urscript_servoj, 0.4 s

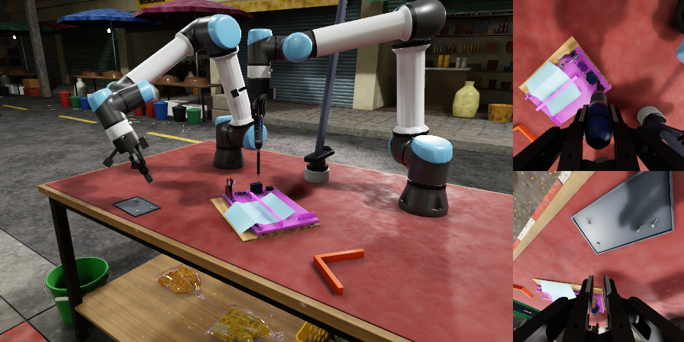R joints -13 19 103 102 70 17, 586 -322 110, -23 39 -89, -58 -79 -20, 15. L joints 52 8 94 102 90 -17, 287 -92 265, 1 0 -100, -93 -36 -1, 29. Camera 1262 601 482, -77 -56 -31, -58 81 0
servoj([-0.2288, 0.3350, 1.7942, 1.7882, 1.2303, 0.3032]) # right
rq_move(210) # right
servoj([0.9146, 0.1344, 1.6416, 1.7876, 1.5764, -0.2918]) # left
rq_move(168) # left

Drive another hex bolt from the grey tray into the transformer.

servoj([-0.0927, 0.4118, 1.7756, 2.1089, 1.4884, 0.1895]) # right
rq_move(201) # right
servoj([0.9154, 0.1298, 1.6813, 1.8181, 1.5761, -0.2906]) # left
rq_move(255) # left
